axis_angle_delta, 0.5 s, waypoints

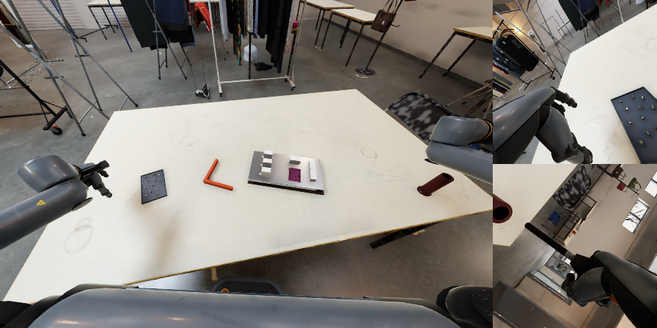R 470 -758 284, -59 -80 -9, 80 -59 -3, 0, tips 38 55 106, 24 35 72, 6 35 71, -12 31 67. L 422 516 106, 1 -1 -100, -74 -68 0, 55, tips 17 0 123, 28 -98 125, 6 -44 75, -13 -40 67. Base. Camera 128 2 602, 64 2 -77, 4 -100 0

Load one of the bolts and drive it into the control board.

right position: 0.4 9.2 0.5; rotation: 0.61 0.57 0.55 24.5; thumb: -0.1 0.5 -0.2; index: 0.1 1.1 -1.6; middle: 0.0 1.0 -1.6; ring: -0.1 1.1 -1.7
left position: 1.6 -6.1 -1.8; rotation: -0.16 -0.21 0.96 25.4; gripper: 2.1; thumb: 0.0 -2.4 -1.6; index: -0.2 2.3 -1.6; middle: 0.0 0.0 0.0; ring: 0.0 0.0 -0.1
base: 0.0 0.0 0.0
